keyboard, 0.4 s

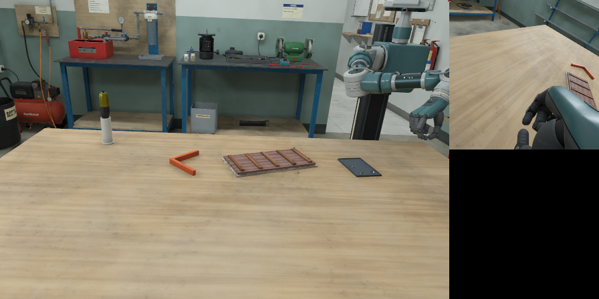R 655 359 1000, 3 97 -26, -95 -5 -30, 0, tips 17 36 106, 18 58 108, 6 44 74, -10 40 66, -21 39 60. Base. Camera 527, 2 38 92, 100 -4 0

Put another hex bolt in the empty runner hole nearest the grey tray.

> a42 f23 w28 i3 e12
